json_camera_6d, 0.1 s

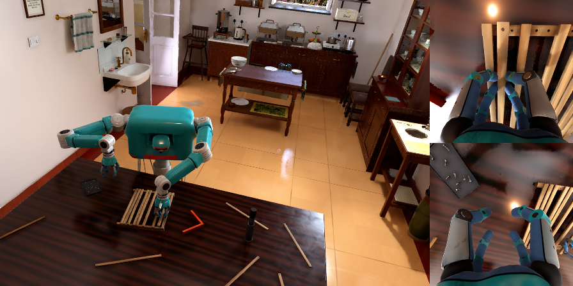R -610 180 1903, -7 87 49, 74 38 -56, 50, tips 0 -32 123, 31 0 123, 0 31 123, -31 0 123. L -295 405 1820, -9 89 44, -75 23 -62, 16, tips 0 16 122, 14 0 122, 0 -14 122, -14 0 122. Base. Camera 2069, 8 -87 -49
{"right": {"position": [-0.610, 0.180, 1.903], "rotation": [0.670, -0.327, 0.667, 0.739, 0.378, -0.558], "gripper": 0.050, "thumb": [0.000, -0.032, 0.123], "index": [0.031, 0.000, 0.123], "middle": [0.000, 0.031, 0.123], "ring": [-0.031, 0.000, 0.123]}, "left": {"position": [-0.295, 0.405, 1.820], "rotation": [0.656, 0.388, -0.647, -0.749, 0.232, -0.620], "gripper": 0.016, "thumb": [0.000, 0.016, 0.122], "index": [0.014, 0.000, 0.122], "middle": [0.000, -0.014, 0.122], "ring": [-0.014, 0.000, 0.122]}, "base": [0.000, 0.000, 0.000]}

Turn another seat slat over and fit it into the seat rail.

{"right": {"position": [-0.610, 0.180, 1.903], "rotation": [0.670, -0.327, 0.666, 0.739, 0.378, -0.558], "gripper": 0.050, "thumb": [0.000, -0.031, 0.123], "index": [0.031, 0.000, 0.123], "middle": [0.000, 0.032, 0.123], "ring": [-0.031, 0.000, 0.123]}, "left": {"position": [-0.293, 0.406, 1.819], "rotation": [0.656, 0.388, -0.647, -0.749, 0.231, -0.621], "gripper": 0.001, "thumb": [0.000, 0.014, 0.121], "index": [0.010, 0.000, 0.121], "middle": [0.000, -0.010, 0.121], "ring": [-0.010, -0.001, 0.120]}, "base": [0.000, 0.000, 0.000]}
